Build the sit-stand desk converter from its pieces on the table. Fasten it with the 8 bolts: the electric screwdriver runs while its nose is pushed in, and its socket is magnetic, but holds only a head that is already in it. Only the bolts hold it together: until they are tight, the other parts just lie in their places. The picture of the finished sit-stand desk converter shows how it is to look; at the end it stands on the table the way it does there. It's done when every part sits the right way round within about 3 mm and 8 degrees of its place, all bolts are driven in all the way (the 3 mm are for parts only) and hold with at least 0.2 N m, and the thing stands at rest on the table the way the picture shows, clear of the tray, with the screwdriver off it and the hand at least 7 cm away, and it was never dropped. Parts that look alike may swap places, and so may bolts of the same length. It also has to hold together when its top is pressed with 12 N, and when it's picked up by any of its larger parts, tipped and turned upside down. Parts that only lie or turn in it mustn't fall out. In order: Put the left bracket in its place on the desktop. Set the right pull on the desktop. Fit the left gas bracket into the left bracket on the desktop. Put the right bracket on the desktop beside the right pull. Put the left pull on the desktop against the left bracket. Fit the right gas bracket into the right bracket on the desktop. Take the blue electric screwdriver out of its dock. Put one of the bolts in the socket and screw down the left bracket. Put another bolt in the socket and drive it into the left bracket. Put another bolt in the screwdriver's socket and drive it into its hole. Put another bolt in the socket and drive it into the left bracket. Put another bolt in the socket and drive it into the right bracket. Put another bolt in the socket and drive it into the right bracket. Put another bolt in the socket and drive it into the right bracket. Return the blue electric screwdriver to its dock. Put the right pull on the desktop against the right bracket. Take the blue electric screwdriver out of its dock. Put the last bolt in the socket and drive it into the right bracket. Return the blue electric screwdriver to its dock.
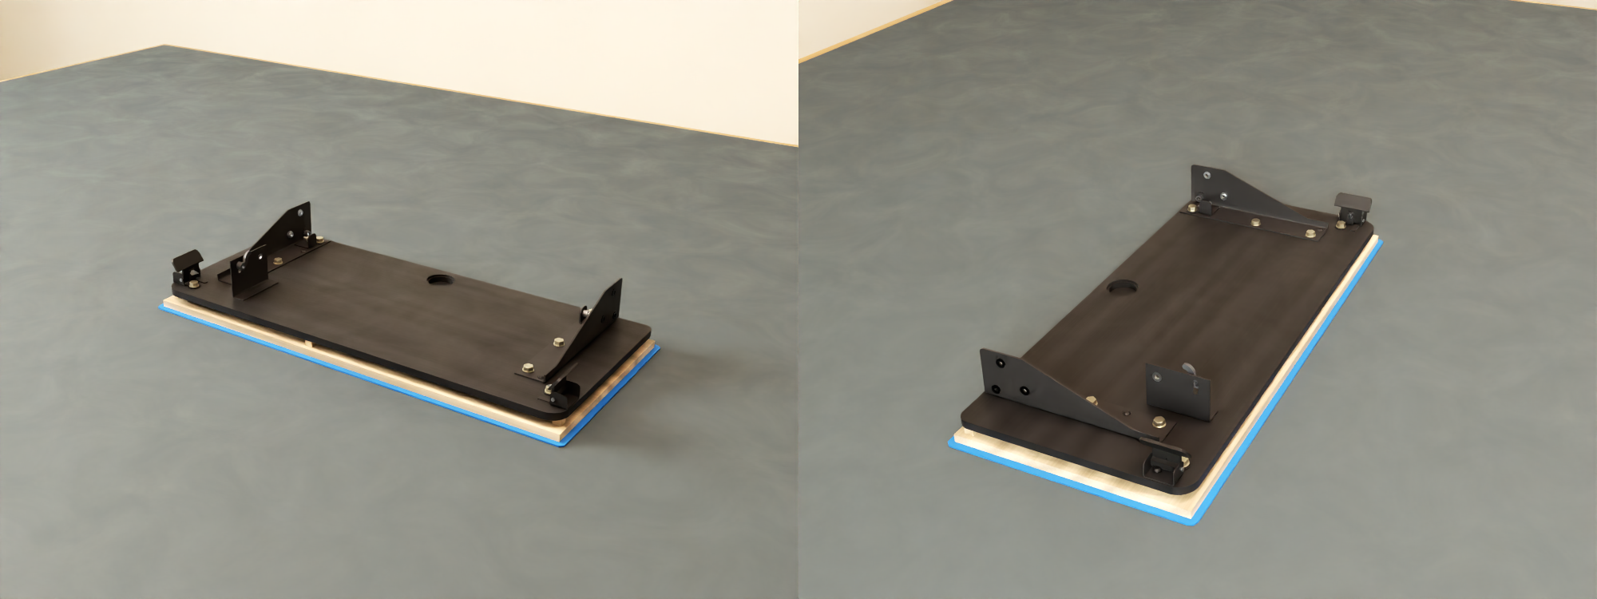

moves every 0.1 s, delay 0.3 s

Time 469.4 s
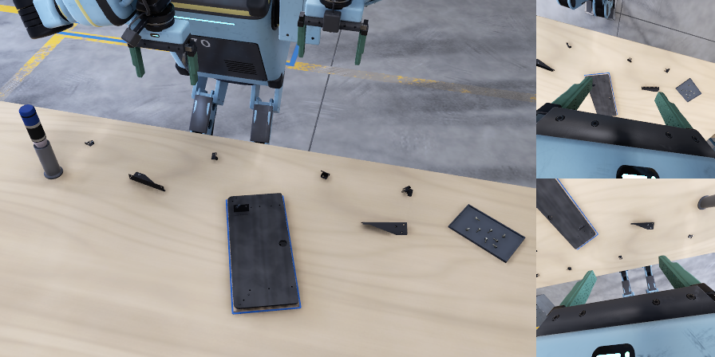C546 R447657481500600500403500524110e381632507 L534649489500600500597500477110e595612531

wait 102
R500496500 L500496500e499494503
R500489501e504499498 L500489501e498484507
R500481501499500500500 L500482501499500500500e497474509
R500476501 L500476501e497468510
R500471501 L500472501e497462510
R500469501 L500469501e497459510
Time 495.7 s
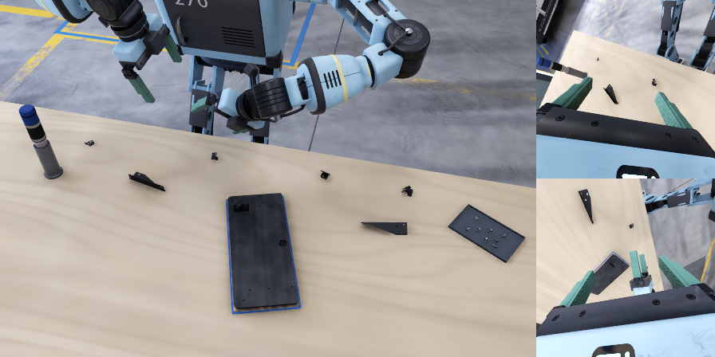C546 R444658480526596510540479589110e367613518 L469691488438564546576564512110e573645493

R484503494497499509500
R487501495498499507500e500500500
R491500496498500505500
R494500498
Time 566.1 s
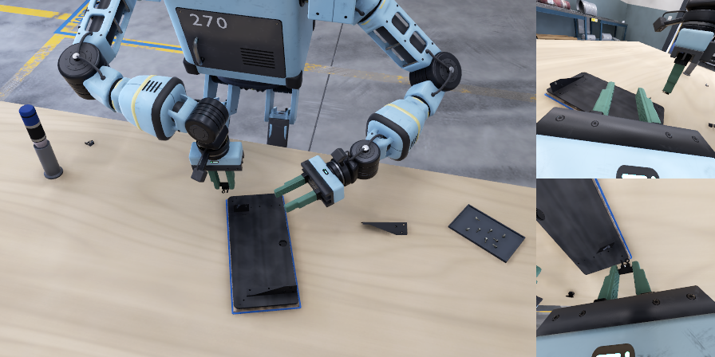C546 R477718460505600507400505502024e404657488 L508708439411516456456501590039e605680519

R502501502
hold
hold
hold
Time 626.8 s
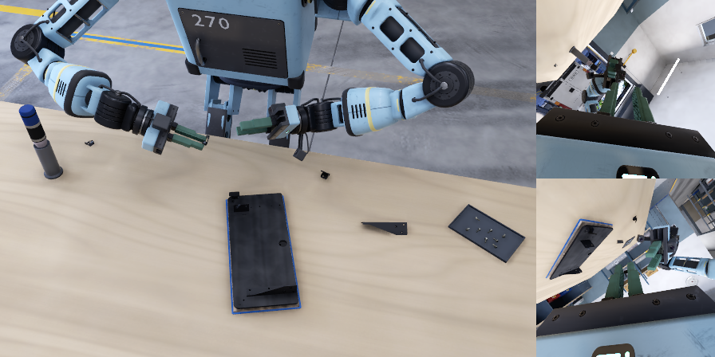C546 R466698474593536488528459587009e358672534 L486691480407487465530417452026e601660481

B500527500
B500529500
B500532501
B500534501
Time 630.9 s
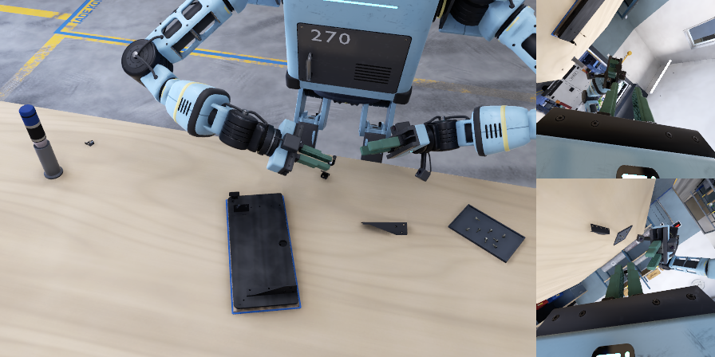C546 R536698457593536488527459587008e428671516 L556691463407487464530417452026e671660465

R494496486508503508500
R490505478512505513500
R487512470515507518500
R484519464517510521500
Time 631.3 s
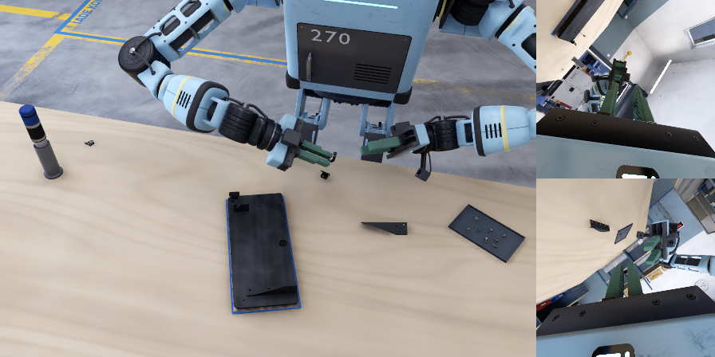C546 R535693456591540487530458586008e427668514 L556691463407487464530417452026e671660465

R483524460517513523500
R481525459517515525500
R479524459516515525500
R478524458514516525500
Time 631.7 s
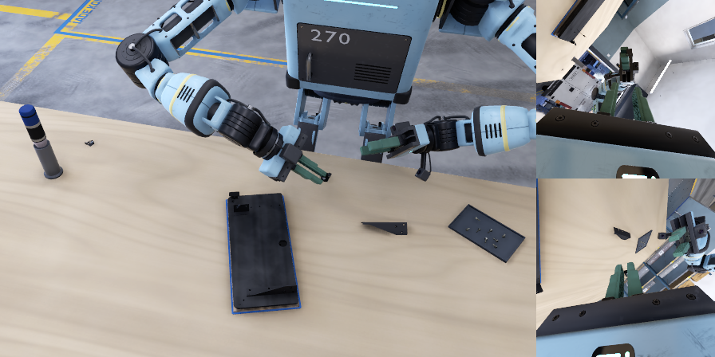C546 R530699443577563490550450571008e430659501 L556691463408487464530417452026e671660465

R478523457512518526500
R480522458510518526500
R481520461508518524500
R484517468505516521500
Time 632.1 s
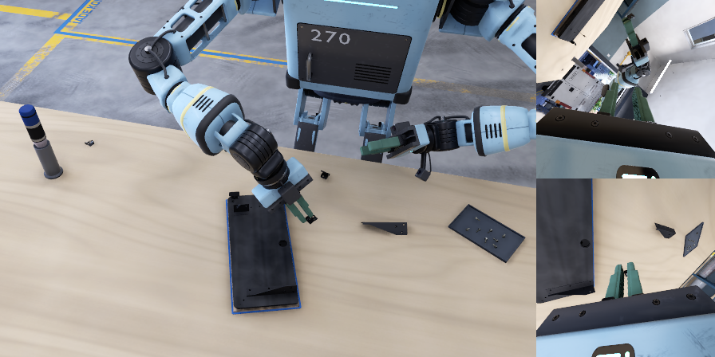C546 R521710425546588494581461544008e443652485 L556691463408487464530417452026e671660465

R488514474504512517500
R492510483502508512500
R495506490501505508500
R498503495
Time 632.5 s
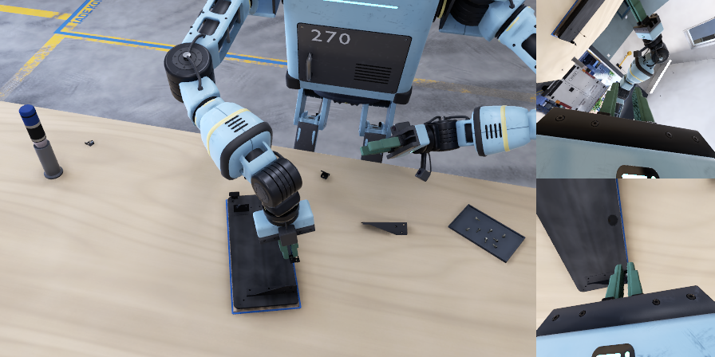C546 R512718408512599499598489516008e463647472 L556692463408487464530417452026e671660465

hold
R500501500499500500500
hold
hold
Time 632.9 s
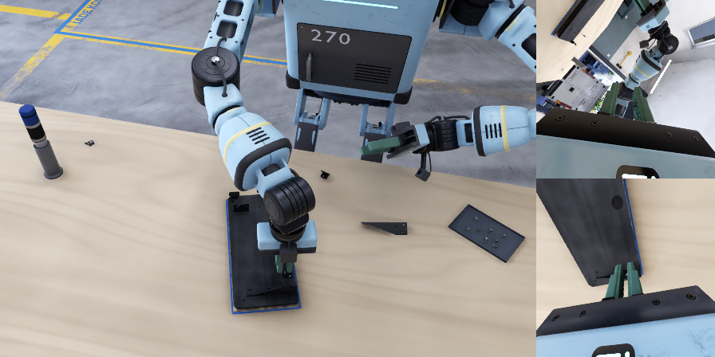C546 R509721403499600502600501507008e475647468 L556691463407487464530417452026e671660465

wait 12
R501501500
R501503500
R501507500
R502512499
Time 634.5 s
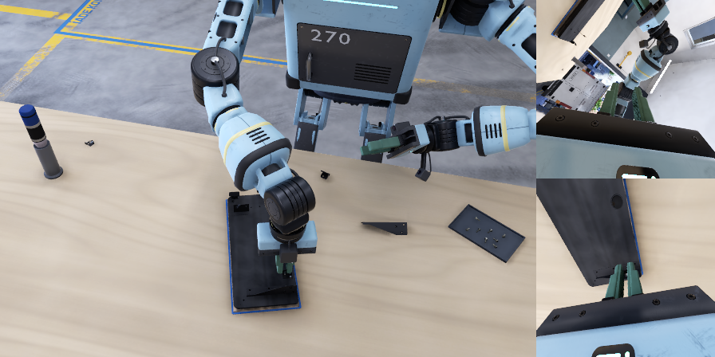C546 R509721403499600501600501507008e474647468 L556691463407487464530417452026e671660465

R503516498
R503515497
R502511496
R501506496
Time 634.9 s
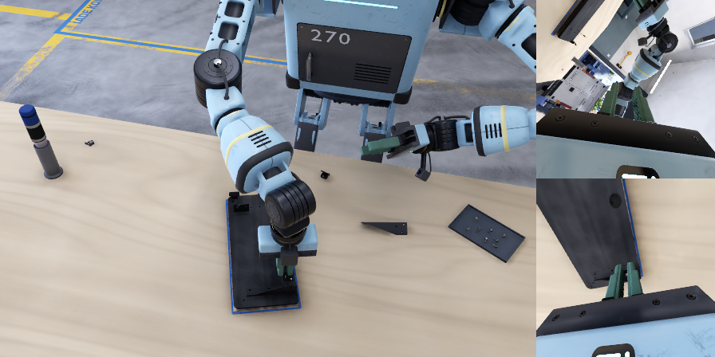C546 R510725402499600501600501507008e477650468 L556691463407487464530417452026e671660465

R501503497
R500501499500500500500
R500500500
hold
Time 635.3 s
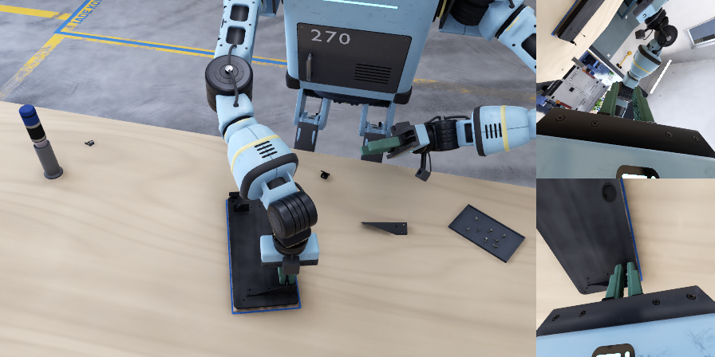C546 R511730401499600501600501507008e482652468 L556691463407487464530417452026e671660465

hold
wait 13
R500500500499500500500
R500501500498500500500
R500501499498500501500
